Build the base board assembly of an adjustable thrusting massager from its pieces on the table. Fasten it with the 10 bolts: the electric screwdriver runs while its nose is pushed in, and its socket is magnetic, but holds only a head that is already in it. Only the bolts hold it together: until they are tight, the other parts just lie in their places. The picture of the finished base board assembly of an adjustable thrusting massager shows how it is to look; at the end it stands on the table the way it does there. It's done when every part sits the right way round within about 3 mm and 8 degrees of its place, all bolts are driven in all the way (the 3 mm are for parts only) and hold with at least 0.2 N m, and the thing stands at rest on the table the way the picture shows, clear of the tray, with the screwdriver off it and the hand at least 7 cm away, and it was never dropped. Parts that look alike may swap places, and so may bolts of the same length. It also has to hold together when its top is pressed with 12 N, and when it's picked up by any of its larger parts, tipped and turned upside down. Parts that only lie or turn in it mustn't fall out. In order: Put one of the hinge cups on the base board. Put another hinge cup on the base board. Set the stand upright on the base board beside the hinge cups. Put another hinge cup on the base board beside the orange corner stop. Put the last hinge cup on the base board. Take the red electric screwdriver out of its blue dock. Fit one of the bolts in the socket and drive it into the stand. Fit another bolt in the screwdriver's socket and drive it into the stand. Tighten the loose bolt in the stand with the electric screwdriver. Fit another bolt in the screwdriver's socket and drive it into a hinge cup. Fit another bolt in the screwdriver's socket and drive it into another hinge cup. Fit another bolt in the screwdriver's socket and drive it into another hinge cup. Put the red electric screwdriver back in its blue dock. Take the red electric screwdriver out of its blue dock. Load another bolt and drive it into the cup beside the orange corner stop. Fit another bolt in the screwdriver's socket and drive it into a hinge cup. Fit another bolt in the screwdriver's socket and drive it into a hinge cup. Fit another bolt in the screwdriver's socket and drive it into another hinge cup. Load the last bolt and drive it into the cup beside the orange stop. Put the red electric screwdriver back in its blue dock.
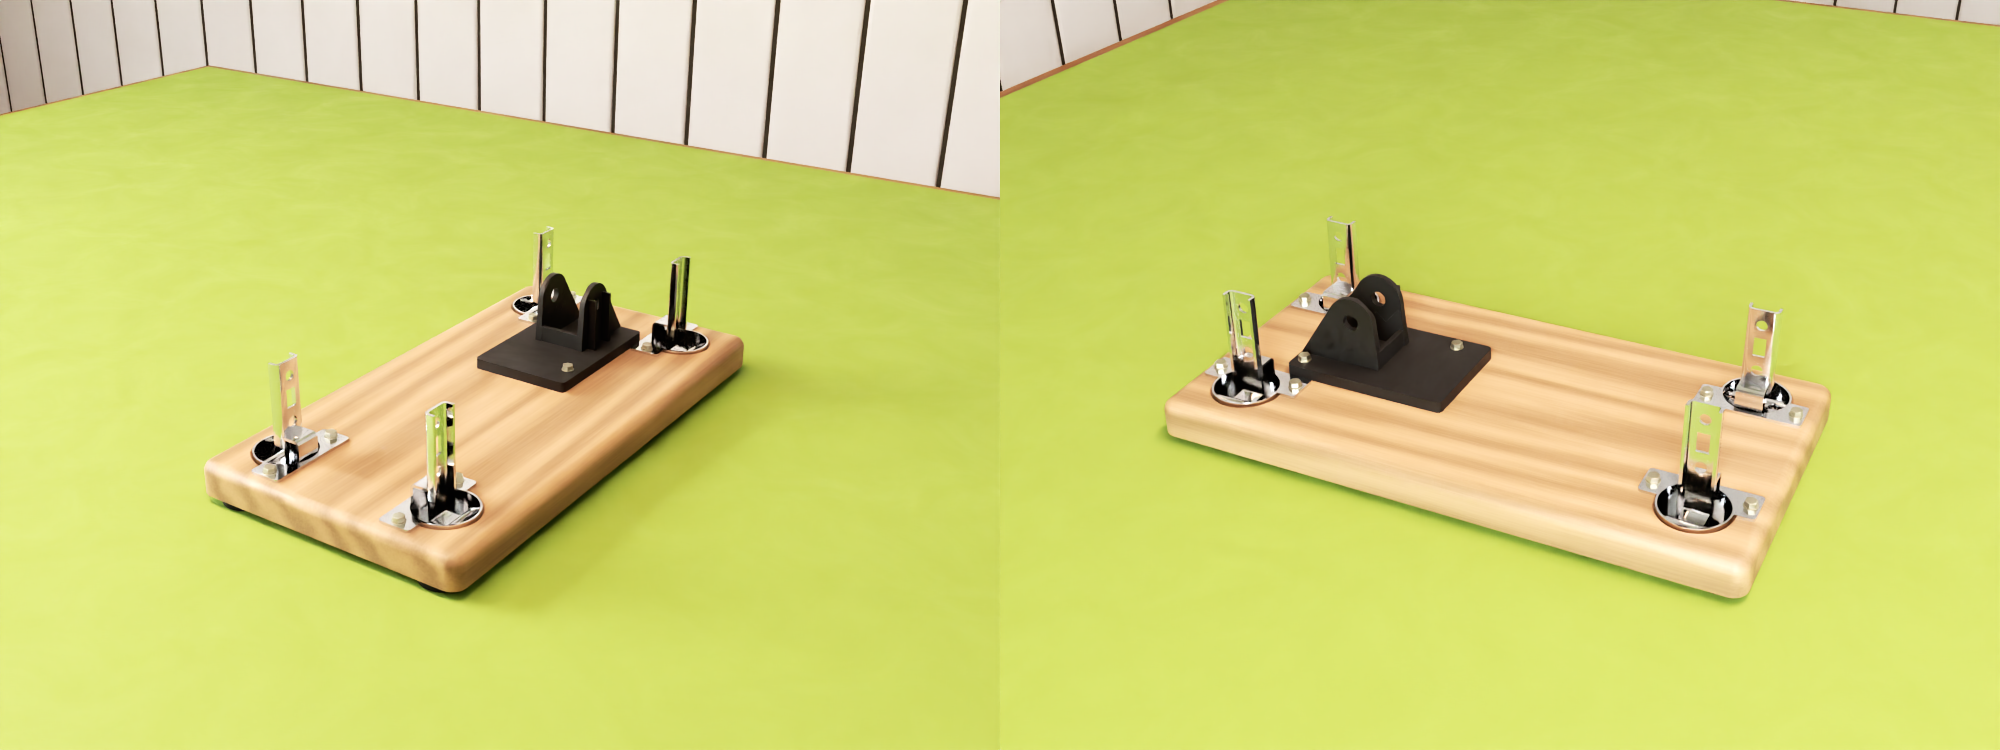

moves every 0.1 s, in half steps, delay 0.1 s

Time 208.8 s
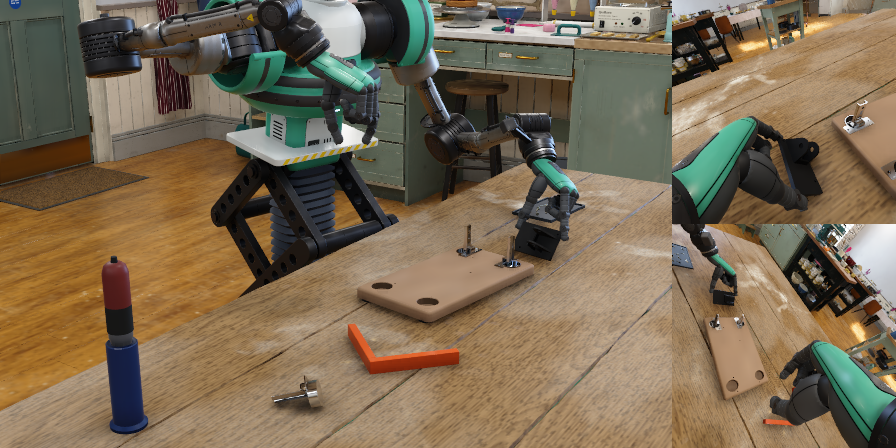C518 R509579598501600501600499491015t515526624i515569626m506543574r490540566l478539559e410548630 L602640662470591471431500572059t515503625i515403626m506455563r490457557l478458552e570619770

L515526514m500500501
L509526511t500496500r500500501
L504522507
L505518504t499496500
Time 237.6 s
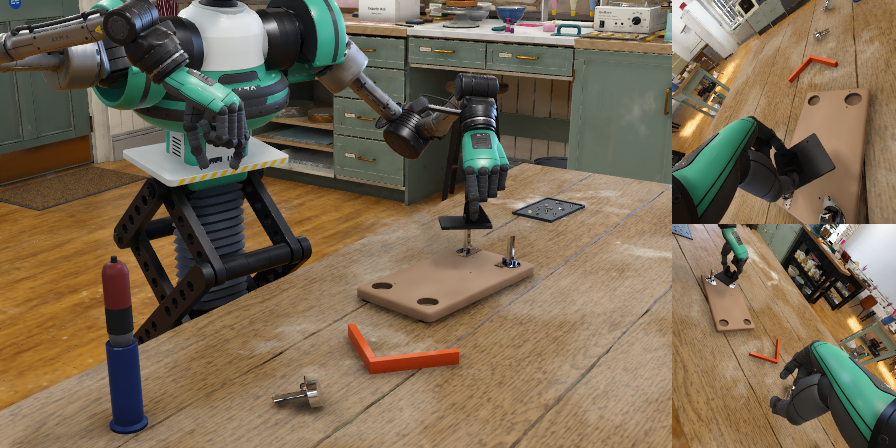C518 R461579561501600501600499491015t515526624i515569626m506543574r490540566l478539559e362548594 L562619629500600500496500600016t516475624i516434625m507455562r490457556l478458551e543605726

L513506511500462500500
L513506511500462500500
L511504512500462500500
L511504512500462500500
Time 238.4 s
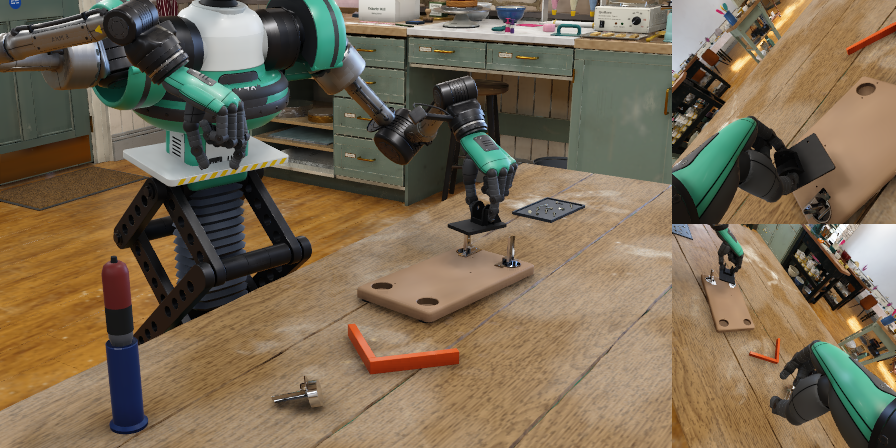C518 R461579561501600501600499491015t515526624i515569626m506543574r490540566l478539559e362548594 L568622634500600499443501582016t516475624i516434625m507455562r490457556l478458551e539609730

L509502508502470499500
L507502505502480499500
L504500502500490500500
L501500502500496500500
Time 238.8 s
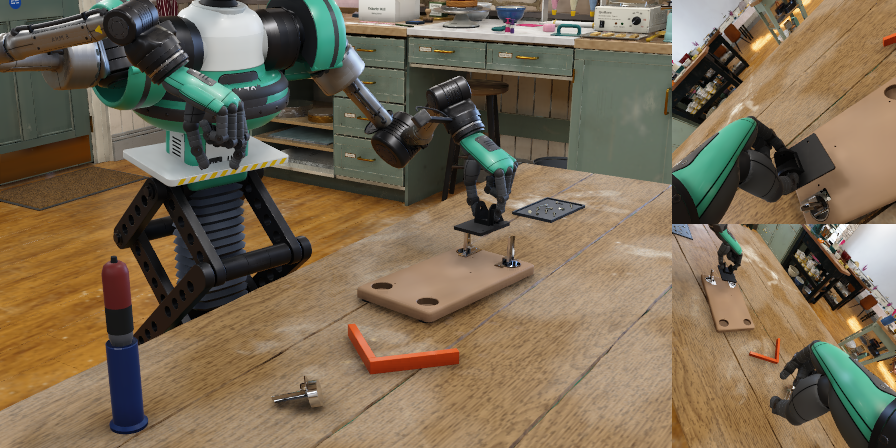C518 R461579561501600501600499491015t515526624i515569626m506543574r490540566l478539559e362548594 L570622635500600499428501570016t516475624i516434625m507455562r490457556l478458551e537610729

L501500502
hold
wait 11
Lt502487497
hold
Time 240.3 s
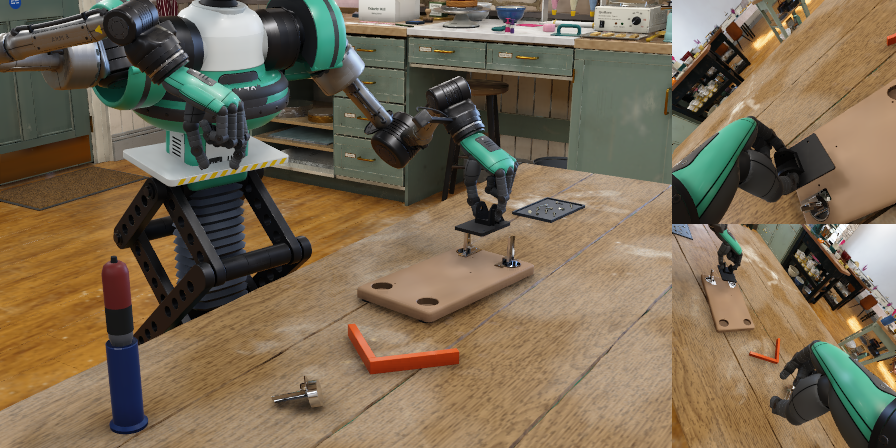C518 R461579561501600501600499491015t515526624i515569626m506543574r490540566l478539559e362548594 L570622635500600499428501569016t516475624i516434625m507455562r490457556l478458551e537610729

hold
Lt501487497
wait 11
Lt500487497
hold
hold
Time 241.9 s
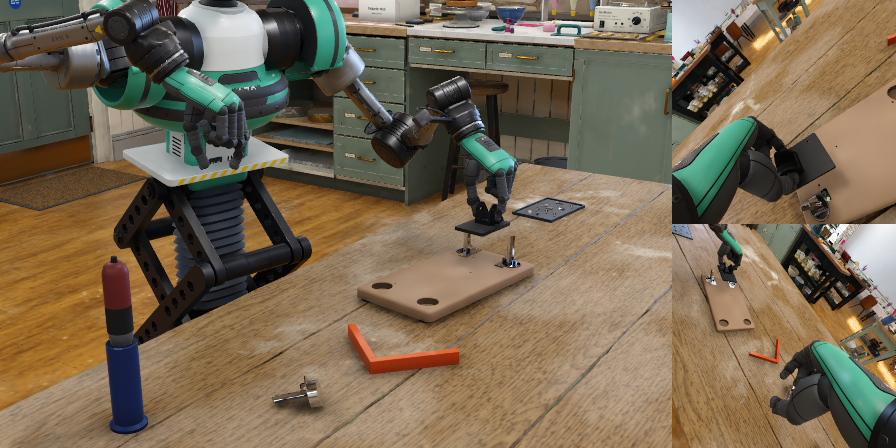C518 R461579561501600501600499491015t515526624i515569626m506543574r490540566l478539559e362548594 L570622635500600499428501569016t516475624i516434625m507455562r490457556l478458551e537610729

hold
hold
hold
hold
hold
Lt501487497
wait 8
Lt502487497
hold
hold
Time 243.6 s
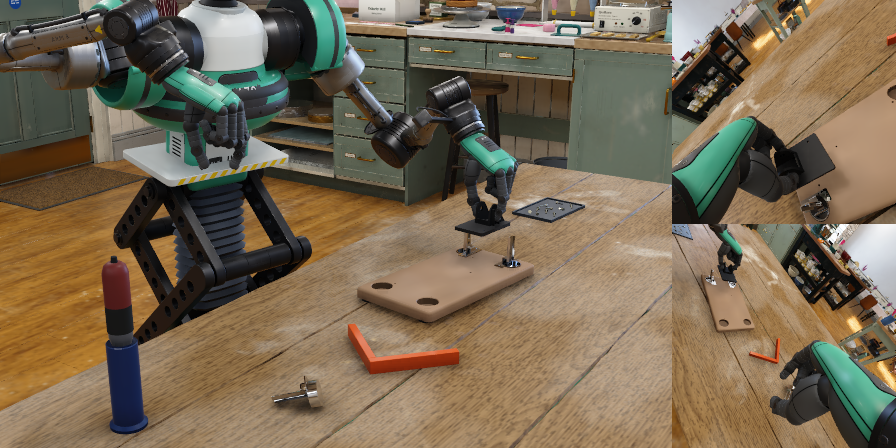C518 R461579561501600501600499491015t515526624i515569626m506543574r490540566l478539559e362548594 L570622635500600499428501569016t516475624i516434625m507455562r490457556l478458551e537610729

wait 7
Lt500487497
L493500495
L478506482500502500500
L470516476t501488497i501513496
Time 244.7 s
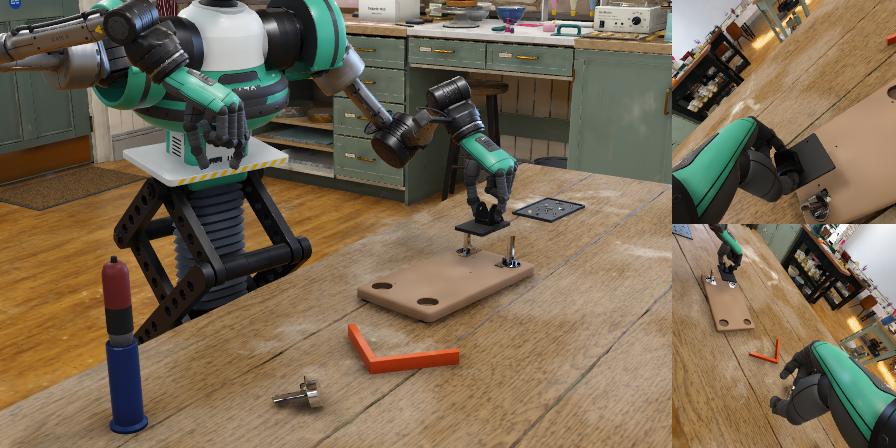C518 R461579561501600501600499491015t515526624i515569626m506543574r490540566l478539559e362548594 L569622635500600499428501569016t516475624i516434625m507455562r490457556l478458551e537611728

L472532479
L480544486
L489550493500502500500t501487497
L495546498i502512497
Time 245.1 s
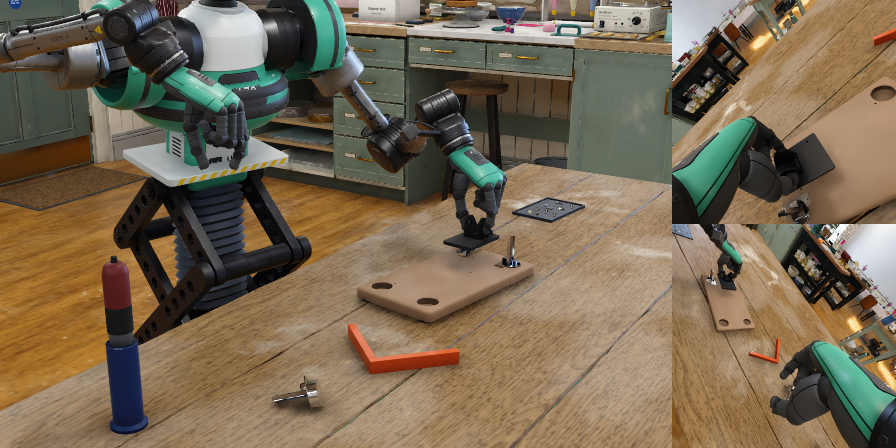C518 R461579561501600501600499491015t515526624i515569626m506543574r490540566l478539559e362548594 L564629631500600499428501570016t516475624i515434625m507455562r490457556l478458551e534613726

L498534501500500500500
L501520502
L500508500
hold
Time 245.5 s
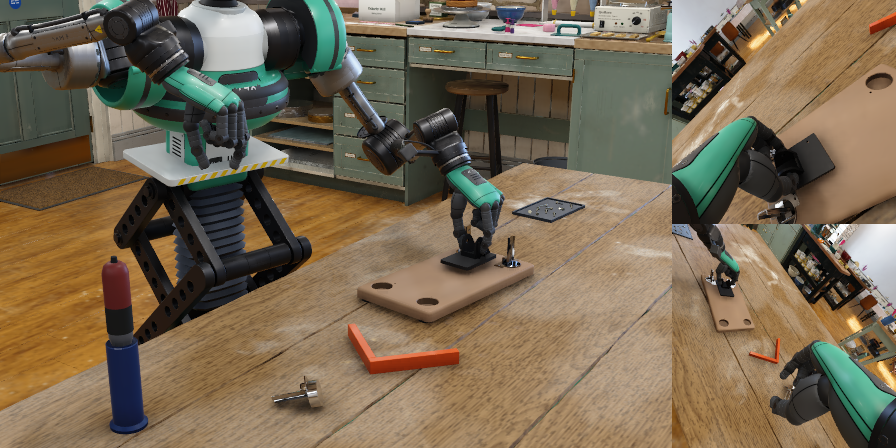C518 R461579561501600501600499491015t515526624i515569626m506543574r490540566l478539559e362548594 L563636631500600499429500570016t516475624i515434625m507455562r490457556l478458551e532614728

hold
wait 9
L502502499
L502504499
L503504501
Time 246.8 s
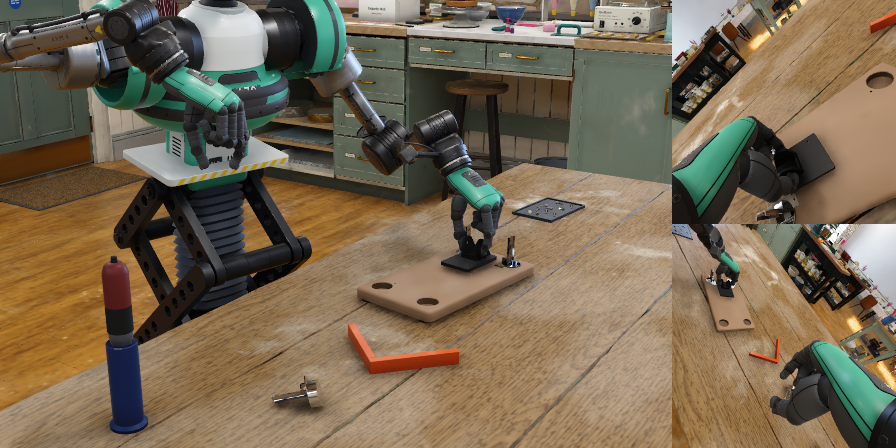C518 R461579561501600501600499491015t515526624i515569626m506543574r490540566l478539559e362548594 L564637630500600499429500570016t516475624i515434625m507455562r490457556l478458551e532614728

L501504502
L500504500
L500504500
L502504499
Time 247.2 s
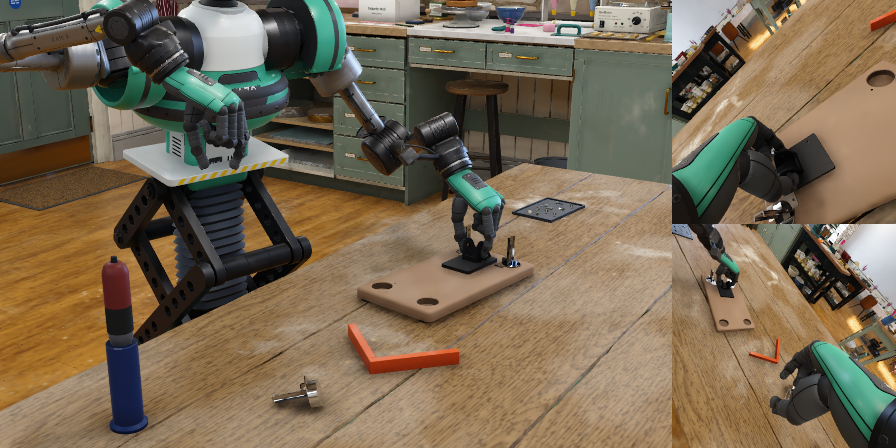C518 R461579561501600501600499491015t515526624i515569626m506543574r490540566l478539559e362548594 L564638630500600499429500570016t516475624i515434625m507455562r490457556l478458551e532614728

L502504499
L500500500
Li502512497
Lt500489498
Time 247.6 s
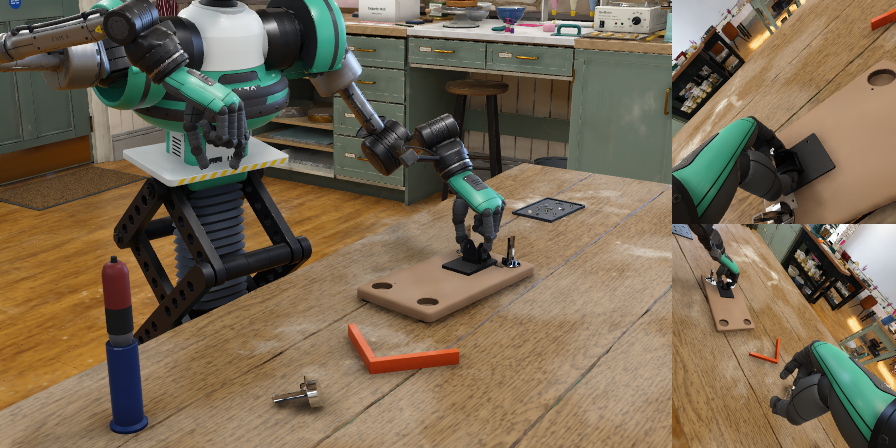C518 R461579561501600501600499491015t515526624i515568626m506544574r490540566l478539559e362548594 L564639630500600499429500570011t516472624i516437625m507455562r490457556l478458551e532614728

L500498500
hold
Lt501488497i501512496
hold
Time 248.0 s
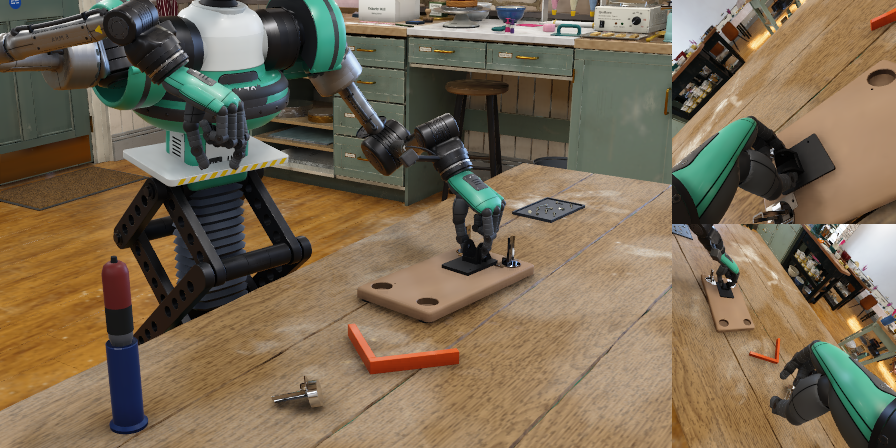C518 R461579561501600501600499491015t515526624i515568626m506544574r490540566l478539559e362548594 L564638630500600499429500570011t515472624i516437625m507455562r490457556l478458551e532614728

hold
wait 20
Li502511497
hold
hold
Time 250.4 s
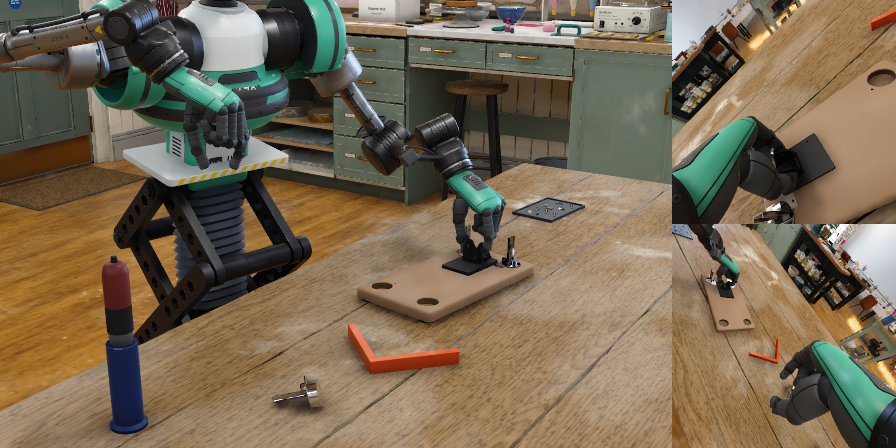C518 R461579561501600501600499491015t515526624i515568626m506544574r490540566l478539559e362548594 L564638630500600499429500570011t515472624i515437625m507455562r490457556l478458551e532614728

Lt501490497i501510497
Lt500496499i500504499
Lt500501500i500499500
Lt500501500
Lt500502500i500498500
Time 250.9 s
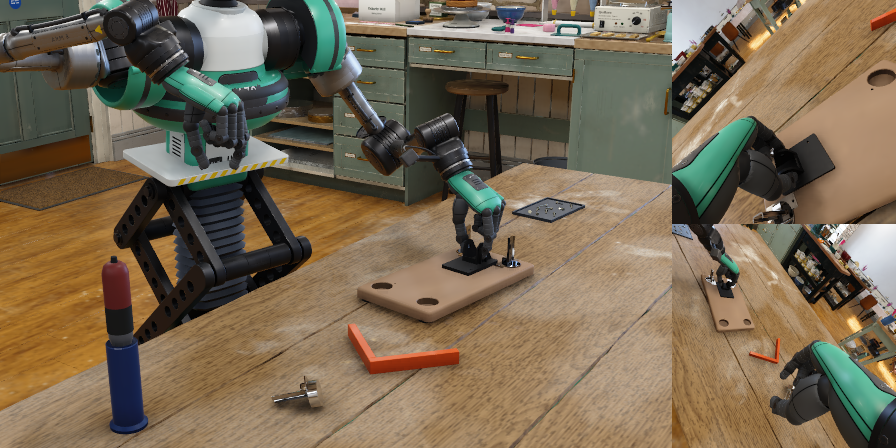C518 R461579561501600501600499491015t515526624i515568626m506544574r490540566l478539559e362548594 L564638630500600499429500570013t515473624i515436625m507455562r490457556l478458551e532614728

Lt500502500i500498500
Lt500504500i500495500m500501502r500501501l500501501
Lt500509500i500489500m500501505r500501505l500501504
Lt500512500i500486500m500501506r500501505l500501504
Lm499500506r500501505l500501505
